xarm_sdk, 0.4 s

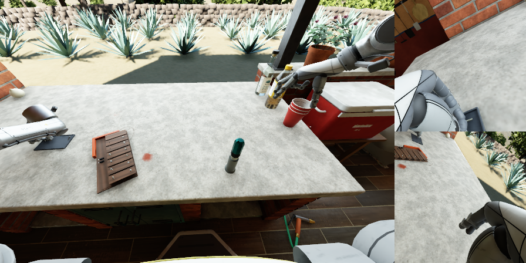R 539 -378 281, 0 0 -100, 64 77 0, 104, tips 9 -10 133, 26 112 135, 7 112 136, -11 43 71. L 627 790 7, 13 16 -98, 18 -97 -14, 0, tips 19 -45 122, 20 -56 124, 7 -47 72, -11 -45 64. Base. Camera 135 -3 548, 69 -3 -72, -4 -100 0
right.set_servo_cartesian([538.8, -377.9, 281.0, -179.9, -0.1, 140.0])
right.set_gripper_position(850)
right.move_thumb(8.8, -9.8, 133.1)
right.move_index(25.8, 112.3, 134.9)
right.move_middle(7.1, 112.2, 135.7)
right.move_ring(-11.1, 43.4, 71.1)
left.set_servo_cartesian([627.4, 789.9, 7.1, -172.1, -8.8, 9.2])
left.set_gripper_position(0)
left.move_thumb(18.7, -44.9, 122.5)
left.move_index(19.5, -56.5, 123.7)
left.move_middle(7.4, -47.3, 72.4)
left.move_ring(-10.9, -44.5, 64.4)
base.move(0.0, 0.0, 0.0)

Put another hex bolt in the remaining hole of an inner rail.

right.set_servo_cartesian([539.0, -377.6, 281.0, -179.9, -0.1, 139.9])
right.set_gripper_position(846)
right.move_thumb(9.2, -9.8, 133.7)
right.move_index(26.0, 112.4, 134.6)
right.move_middle(7.1, 112.4, 135.6)
right.move_ring(-11.1, 43.1, 70.3)
left.set_servo_cartesian([628.4, 788.7, 22.8, -171.5, -8.3, 7.6])
left.set_gripper_position(3)
left.move_thumb(17.7, -47.7, 121.4)
left.move_index(19.5, -55.5, 122.7)
left.move_middle(6.4, -47.2, 73.4)
left.move_ring(-10.9, -44.5, 65.4)
